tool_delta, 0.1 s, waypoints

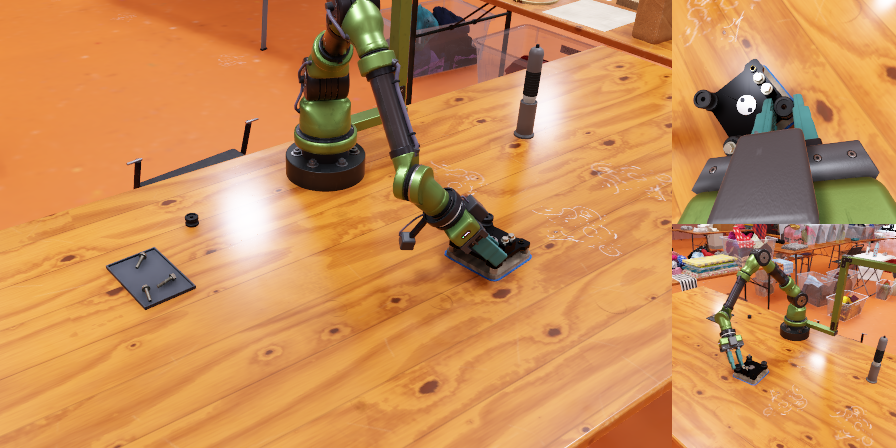R 280 767 1107, 69 71 16, 23 -1 -97, 25. Camera 815, 1 54 84, 100 -1 0

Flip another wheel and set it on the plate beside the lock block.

R500500500500498500515
